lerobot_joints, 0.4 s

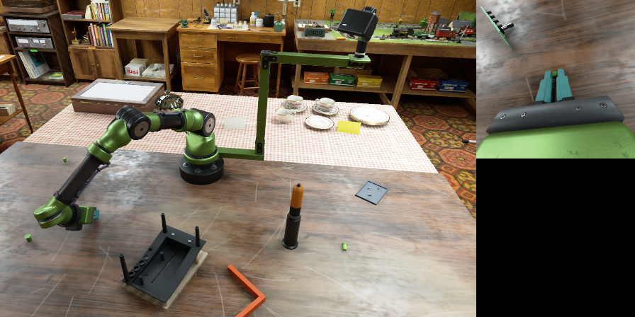R joints 25 63 -14 67 -50 112 -68, 298 -293 779, -74 0 -67, 0 100 0, 11. Camera 1036 231 1515, -83 -7 -55, -10 99 2
{"j1.pos": 24.7, "j2.pos": 62.6, "j3.pos": -14.1, "j4.pos": 67.2, "j5.pos": -50.1, "j6.pos": 111.5, "j7.pos": -68.0, "grip.pos": 12}

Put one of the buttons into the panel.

{"j1.pos": 24.6, "j2.pos": 62.2, "j3.pos": -14.3, "j4.pos": 67.3, "j5.pos": -50.3, "j6.pos": 111.9, "j7.pos": -68.3, "grip.pos": 9}
